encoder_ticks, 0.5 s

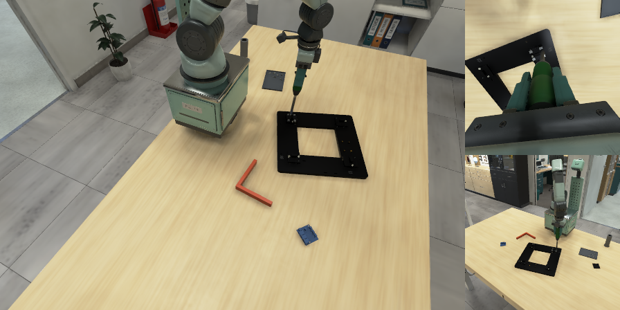R joints -10 23 22 135 -19 25 38, 286 133 201, -1 0 -100, -18 98 0, 34. Camera 394 -654 743, -26 55 -79, 91 42 -1
1932,2309,2299,3585,1829,2336,2481,34

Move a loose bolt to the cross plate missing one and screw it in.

1918,2322,2285,3588,1816,2318,2495,0
